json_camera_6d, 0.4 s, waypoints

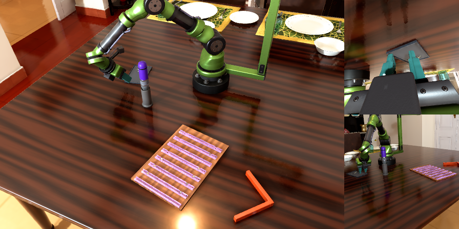R -214 -168 1328, 40 26 88, -79 -38 47, 30. Camera 819, -4 -74 -68
{"arm": {"position": [-0.214, -0.168, 1.328], "rotation": [-0.459, 0.887, -0.050, -0.792, -0.383, 0.475], "gripper": 0.030}}

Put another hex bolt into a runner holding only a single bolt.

{"arm": {"position": [-0.165, -0.232, 1.409], "rotation": [-0.690, 0.724, -0.003, -0.568, -0.539, 0.622], "gripper": 0.030}}
